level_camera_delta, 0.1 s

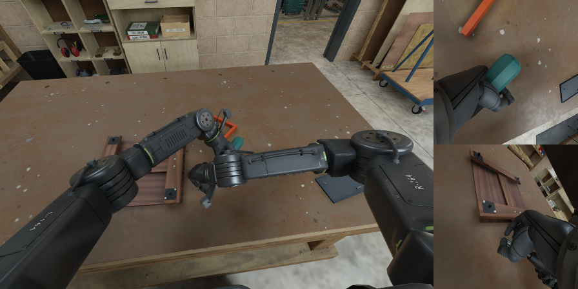R -50 540 290, 1 100 -1, -76 1 65, 2, tips 15 29 90, 15 50 92, 6 38 55, -8 36 49, -18 34 44. L 87 530 384, 77 32 -56, 4 -89 -45, 0, tips 11 -37 97, 18 -23 95, 6 -33 64, -8 -32 63, -19 -31 62. Base. Camera 599, 0 76 65, 100 0 0

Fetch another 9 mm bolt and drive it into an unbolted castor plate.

R557492510500500500502t499498500i499501500m500500505r500498503l500499505 L492496504503498501500t508482493i505519480m500499495r500498492l501498488 B500500500
